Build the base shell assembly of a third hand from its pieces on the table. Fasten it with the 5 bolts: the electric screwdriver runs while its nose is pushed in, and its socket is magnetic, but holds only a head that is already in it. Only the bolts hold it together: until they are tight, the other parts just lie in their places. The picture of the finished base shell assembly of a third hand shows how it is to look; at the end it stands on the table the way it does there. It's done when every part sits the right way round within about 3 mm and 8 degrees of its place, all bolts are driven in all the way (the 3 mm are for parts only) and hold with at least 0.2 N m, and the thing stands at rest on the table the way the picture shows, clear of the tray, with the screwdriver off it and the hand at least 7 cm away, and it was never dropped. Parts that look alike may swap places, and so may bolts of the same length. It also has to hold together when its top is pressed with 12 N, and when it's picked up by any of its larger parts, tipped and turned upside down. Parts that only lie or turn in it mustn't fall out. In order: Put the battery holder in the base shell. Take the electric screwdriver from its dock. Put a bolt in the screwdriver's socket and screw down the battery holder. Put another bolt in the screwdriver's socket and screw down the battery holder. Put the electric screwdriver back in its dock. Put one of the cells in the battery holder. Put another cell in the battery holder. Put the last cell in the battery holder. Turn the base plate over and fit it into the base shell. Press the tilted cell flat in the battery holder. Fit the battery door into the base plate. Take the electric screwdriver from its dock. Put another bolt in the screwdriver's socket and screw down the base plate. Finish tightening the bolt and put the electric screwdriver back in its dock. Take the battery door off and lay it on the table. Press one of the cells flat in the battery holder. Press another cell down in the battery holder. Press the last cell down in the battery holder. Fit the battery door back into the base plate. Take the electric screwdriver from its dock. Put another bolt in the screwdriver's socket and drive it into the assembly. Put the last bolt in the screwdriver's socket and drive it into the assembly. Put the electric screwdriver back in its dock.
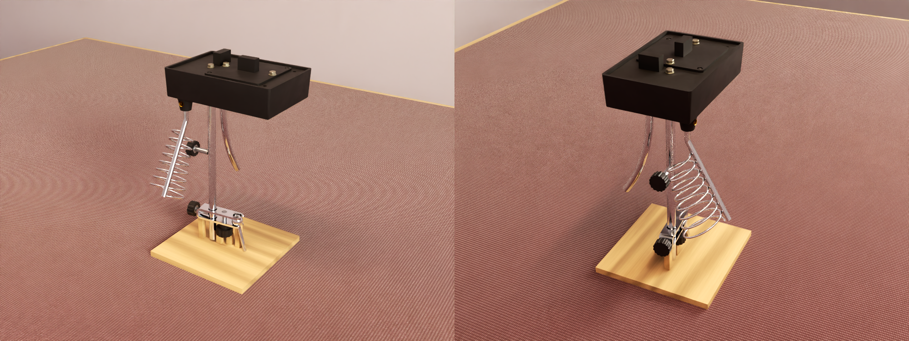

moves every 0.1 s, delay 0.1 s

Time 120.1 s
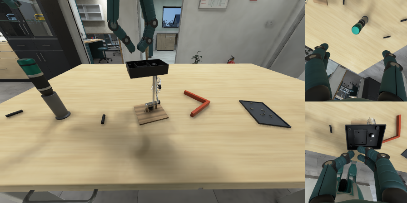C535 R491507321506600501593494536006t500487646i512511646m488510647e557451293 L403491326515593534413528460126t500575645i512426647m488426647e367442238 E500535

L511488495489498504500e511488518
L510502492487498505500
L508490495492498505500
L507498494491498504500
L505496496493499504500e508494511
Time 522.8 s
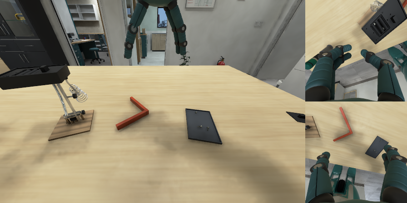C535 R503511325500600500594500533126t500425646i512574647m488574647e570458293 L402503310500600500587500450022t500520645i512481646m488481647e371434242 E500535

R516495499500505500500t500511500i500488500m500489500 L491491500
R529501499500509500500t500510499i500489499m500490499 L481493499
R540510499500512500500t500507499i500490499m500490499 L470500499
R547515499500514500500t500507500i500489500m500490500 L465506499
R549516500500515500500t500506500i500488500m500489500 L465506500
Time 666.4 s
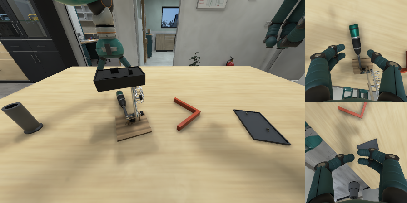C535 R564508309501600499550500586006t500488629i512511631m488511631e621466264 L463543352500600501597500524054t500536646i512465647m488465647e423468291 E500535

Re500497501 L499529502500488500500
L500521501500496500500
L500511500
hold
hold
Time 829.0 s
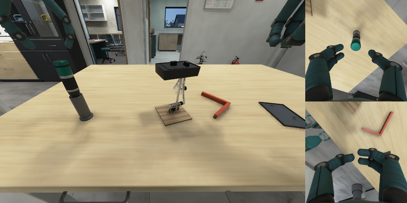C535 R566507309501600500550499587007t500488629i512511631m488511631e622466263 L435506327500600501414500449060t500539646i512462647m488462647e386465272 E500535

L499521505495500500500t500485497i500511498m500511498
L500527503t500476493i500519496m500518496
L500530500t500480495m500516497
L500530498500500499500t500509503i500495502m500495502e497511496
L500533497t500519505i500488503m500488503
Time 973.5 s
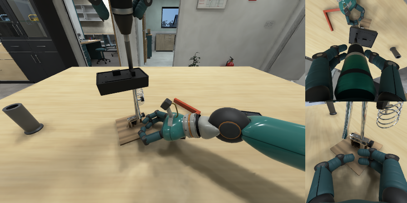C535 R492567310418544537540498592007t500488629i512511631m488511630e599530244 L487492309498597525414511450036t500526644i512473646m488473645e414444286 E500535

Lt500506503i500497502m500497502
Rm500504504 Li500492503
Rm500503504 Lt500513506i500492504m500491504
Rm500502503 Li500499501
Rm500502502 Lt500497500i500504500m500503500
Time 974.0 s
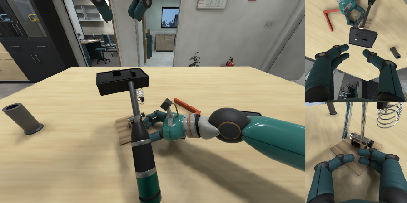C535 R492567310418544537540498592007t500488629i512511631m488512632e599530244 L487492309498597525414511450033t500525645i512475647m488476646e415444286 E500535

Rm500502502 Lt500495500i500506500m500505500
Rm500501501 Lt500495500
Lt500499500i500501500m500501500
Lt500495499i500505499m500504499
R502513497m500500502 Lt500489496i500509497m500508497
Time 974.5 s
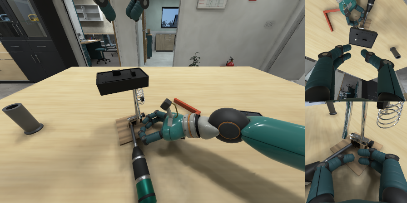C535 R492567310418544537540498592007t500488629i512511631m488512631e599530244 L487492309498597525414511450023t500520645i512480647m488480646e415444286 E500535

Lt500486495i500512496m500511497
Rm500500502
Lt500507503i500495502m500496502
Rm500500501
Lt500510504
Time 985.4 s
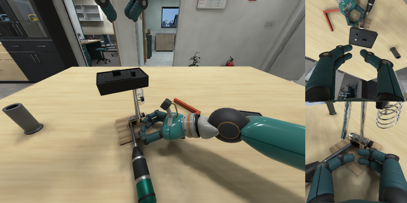C535 R492567310418544537540498592007t500488629i512511631m488511630e599530244 L487492309498597525414511450019t500518645i512483646m488483646e415444286 E500535

hold
hold
hold
hold
Rm500498501
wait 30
Rm500497502
hold
hold
Rm500498501
R501514495
hold
hold
hold
hold
Rm500499501
hold
hold
hold
Rm500499501
hold
hold
hold
hold
hold
hold
hold
hold
hold
hold
hold
hold
hold
hold
hold
hold
hold
hold
hold
hold
hold
R503511494
R509505492
R519498489m500498500
R532492486498500499500m500498499
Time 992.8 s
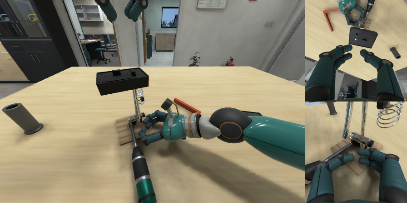C535 R493567309418545536540498592007t500488629i512511631m488512632e600530243 L487492309498597525414511450019t500518645i512483646m488483646e415444286 E500535

R540485485498499498500
R541478490498498493500m500501499
R538472497497496487500
R535469502495494483500
R534468504495493481500
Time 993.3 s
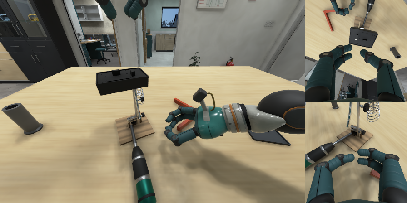C535 R513557304423555532537497593006t500488629i512511631m488511631e617516240 L487492309498597525414511450019t500518645i512483646m488483646e415444286 E500535

R534467505495493480500
R535467506495493479500
R535467506495493480500
R535467505495493480500
R535468505495493479500
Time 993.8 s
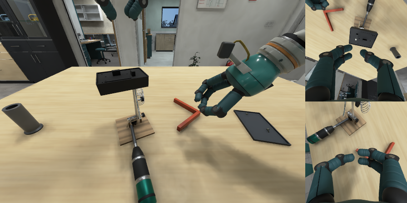C535 R533539306446582518524494597007t500488629i512511631m488511631e625492251 L487492309498597525414511450019t500518645i512483646m488483646e415444286 E500535

R535469506495493479500
R535468506495493480500
R535467506495493480500
R534468506495494480500
R531471505495494481500
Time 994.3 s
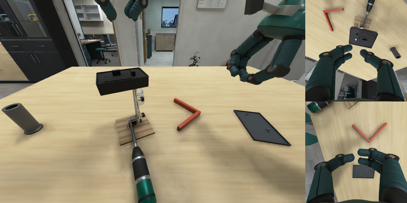C535 R553522308479598506509496600007t500488629i512511631m488511631e624474259 L487492309498597525414511450019t500518645i512483646m488483646e415444286 E500535

R524476503496495485500
R516483502497497489500
R508492502
hold
hold
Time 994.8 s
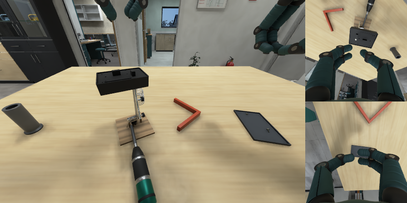C535 R565510309502600499502501600007t500488629i512511631m488511631e621466263 L487492309498597525414511450019t500518645i512483646m488483646e415444286 E500535

hold
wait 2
B492500500
B477500500
B462500500
B452500500
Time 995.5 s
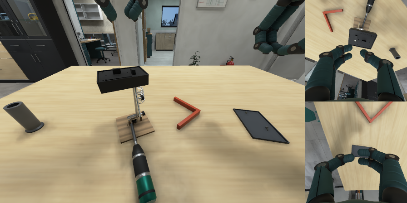C535 R565511310502600498502502600007t500488629i512511631m488511631e621465262 L487493309498597524414511450019t500518645i512483646m488483646e415444284 E500535

R500498495 B450500500
B456500501
B468499501
B484499500
hold
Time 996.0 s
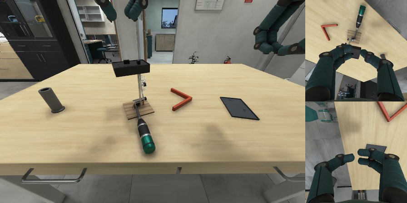C535 R565510309502600499502501600007t500488629i512511631m488511631e621466263 L487492309498597525414511450019t500518645i512483646m488483646e415444285 E500535

hold
hold
hold
hold
hold
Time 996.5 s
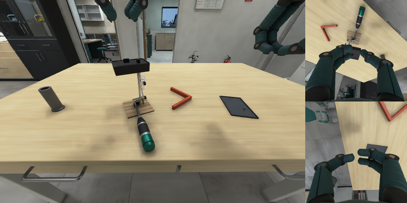C535 R565510309502600499502501600007t500488629i512511631m488511631e621466263 L487492309498597525414511450019t500518645i512483646m488483646e415444286 E500535

hold
hold
hold
hold
hold
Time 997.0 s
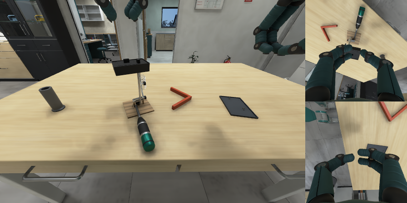C535 R565511309502600499502501600007t500488629i512511631m488511631e621466263 L487492309498597525414511450019t500518645i512483646m488483646e415444286 E500535

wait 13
L500501500t500505500i500494500m500495500
L501505499499501500500t500514500i500486500m500486500
L503512498497503500500t500517500i500483500m500483500
L505528496495504500500
L506544495495505500500
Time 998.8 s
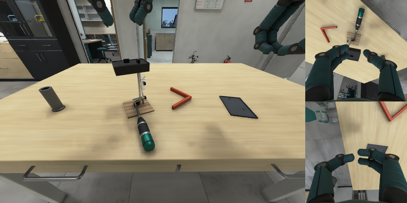C535 R565510309502600499502501600007t500488629i512511631m488511631e621466264 L488495308498597523413510452040t500529646i512472647m488472646e415446286 E500535

L506550496494506500500
L506549497494506501500
L507549496494506501500
L507549496494506500500
L506549497494506500500e506527502
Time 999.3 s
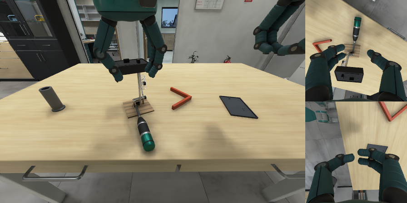C535 R565510309502600499502501600007t500488629i512511631m488511631e621466264 L491521306499599512408504460054t500536645i512465647m488465646e418461289 E500535

L506549498495505500500
L505547498496504500500
L503544498497504500500
L501535499
L500525500499501499500
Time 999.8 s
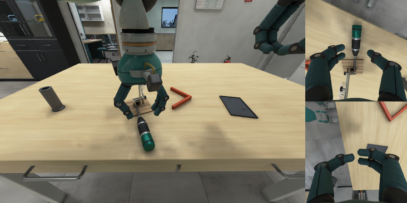C535 R565510309502600499502501600007t500488629i512511631m488511631e621466264 L494547304499600503405500469054t500536645i512465647m488465646e422476290 E500535

L500512501
hold
hold
L500500499
hold
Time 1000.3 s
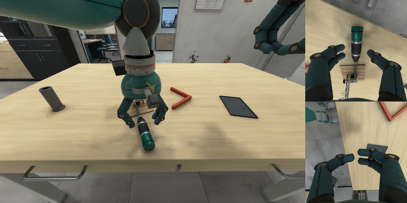C535 R565510309502600499502501600007t500488629i512511631m488511631e621466264 L494553304500600502405500470054t500536645i512465647m488465646e422481289 E500535

hold
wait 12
L500502501
L499508501
L499514501
L499516501
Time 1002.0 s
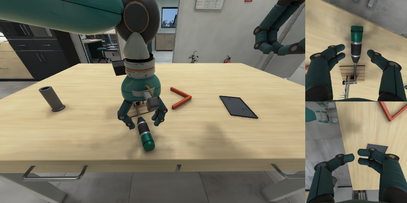C535 R565510309502600499502501600007t500488629i512511631m488511631e621466264 L494556304500600502405500470054t500536645i512465647m488465646e422481289 E500535

L500515501
L500514500
L500513500e504504500
L501512500
L501510500
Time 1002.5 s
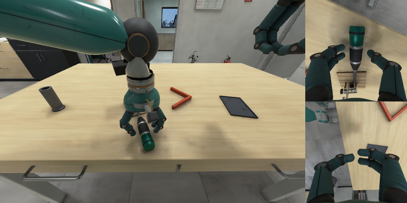C535 R565510309502600499502501600007t500488629i512511631m488511631e621466264 L494564305500600502405500470054t500536645i512465647m488465646e424485288 E500535

hold
hold
L500500500
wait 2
Lt500497500i500503500m500503500
Lt500488500i500512500m500511500
Lt500488500m500512500
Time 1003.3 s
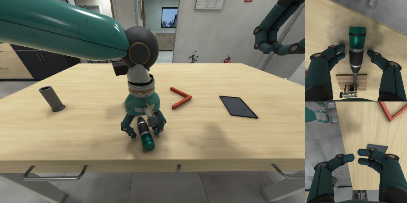C535 R565510309502600499502501600007t500488629i512511631m488511631e621466264 L494566305500600502405500470053t500536645i512465647m488465646e424487288 E500535

Lt500488500i500512500m500512500
Lt500497499i500503499m500502499
Lt500488496i500509498m500508498
Lt500478491i500516494m500515495
Lt500473488i500521492m500520493
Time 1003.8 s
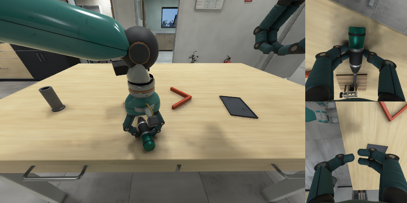C535 R565510309502600499502501600007t500488629i512511631m488511631e621466264 L494566305500600502405500470032t500525646i512476647m488476646e424487288 E500535

hold
Li500521493m500520493
Lt500475489
Lt500476490
hold
hold
Li500520493m500519494
hold
Lt500477490
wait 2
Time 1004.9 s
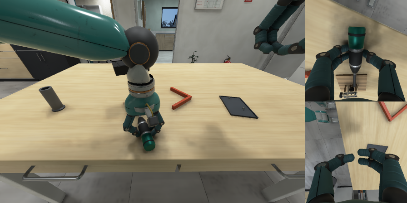C535 R565510309502600499502501600007t500488629i512511631m488511631e621466264 L494566305500600502405500470028t500522644i512477646m488477646e424487288 E500535

hold
hold
hold
Lt500477491
hold
hold
Lm500518494
Lt500477491i500519494
hold
Lt500478491
Lm500517494
Li500518493
hold
Lt500479492i500518494
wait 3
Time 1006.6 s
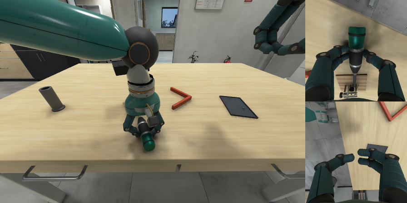C535 R565510309502600499502501600007t500488629i512511631m488511631e621466264 L494566305500600502405500470028t500523645i512478646m488478646e424487288 E500535

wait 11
L501498496
L503496491
L505494485
L507493480
L507491478500499501500
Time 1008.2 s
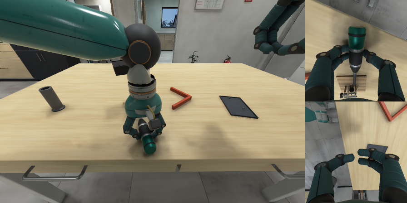C535 R565510309502600499502501600007t500488629i512511631m488511631e621466264 L495565302500600502405500470028t500523645i512478646m488478646e424487288 E500535

L507489479i500517494
L506481482500500500500
L504471486
L502463493
L502459498
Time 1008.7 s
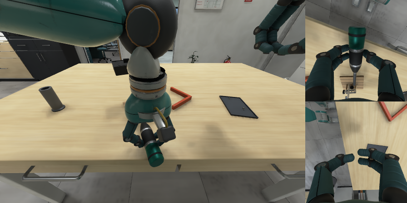C535 R565510309502600499502501600007t500488629i512511631m488511631e621466264 L498558291499600502405500469028t500523645i512478646m488478646e425484289 E500535

L501457499e500473504
L500456499
L500456500
L499456500
L500455501
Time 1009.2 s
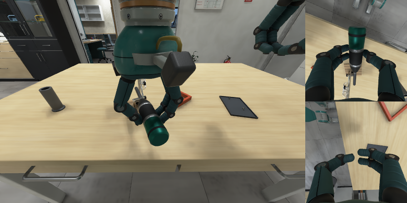C535 R565511309502600499502501600007t500488629i512511631m488511631e621466264 L499533290500600502405500469028t500523645i512478646m488478646e424470291 E500535

L501455501
L501455500
L500455500
L500456500e502472498
L500456500
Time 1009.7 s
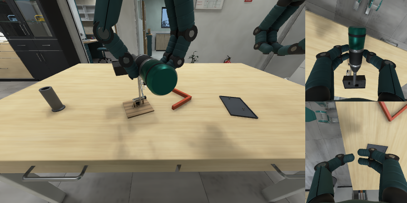C535 R565511309502600499502501600007t500488629i512511631m488511631e621466264 L499508290500600502405500469028t500523645i512478646m488478646e425457291 E500535

L500462500
L500471500
L500483500
hold
hold
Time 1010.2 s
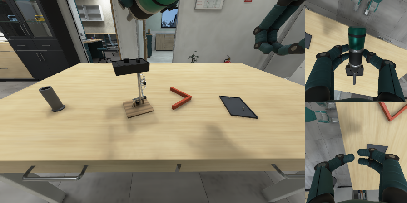C535 R565510309502600499502501600007t500488629i512511631m488511631e621466264 L499491290499600502405500469028t500523645i512478646m488478646e426446289 E500535

hold
L500499500
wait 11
B501502500
B503507500
B505514500
B508521500
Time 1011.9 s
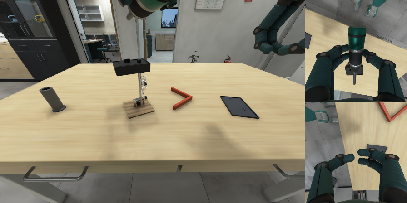C535 R565510310502600499502501600007t500488629i512511631m488511631e621466264 L499491290499600502405500469028t500523645i512478646m488478646e426446289 E500535

B510526500
B511530500
B512532500
B513533500
B513534500
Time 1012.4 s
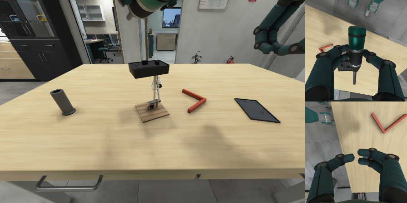C535 R565510309502600499502501600007t500488629i512511631m488511631e623466263 L499491290499600502405500469028t500523645i512478646m488478646e427446289 E500535

B513533500
B512530499
B510526499
B508521500
B506515500
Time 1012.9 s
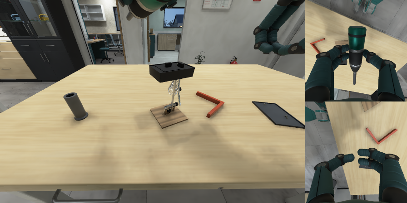C535 R565510309502600499502501600007t500488629i512511631m488511631e623466263 L499491290500600501405500469028t500523645i512478646m488478646e427446289 E500535

B503509500
hold
hold
hold
hold
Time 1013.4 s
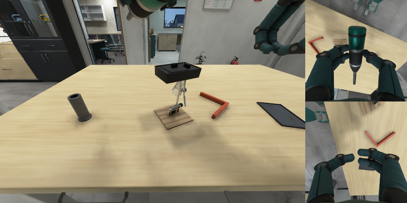C535 R565510309502600499502501600007t500488629i512511631m488511631e621466264 L499491290499600502405500469028t500523645i512478646m488478646e426446290 E500535

hold
hold
hold
hold
hold
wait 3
